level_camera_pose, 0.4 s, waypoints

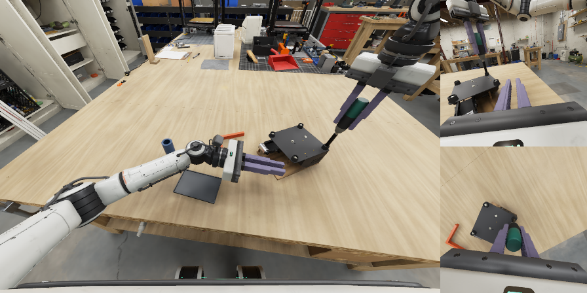R 374 275 347, 1 100 1, 67 0 -74, 30. L 180 374 247, 98 8 -18, -18 -1 -98, 14. Base. Head 0 48. Camera 480, 0 74 67, 100 0 0
R594569337501600501567500426030 L545593312598508482482499402014 B500500500 E500500

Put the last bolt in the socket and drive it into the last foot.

R594570337500600501567500426000 L545594312598508482482499402014
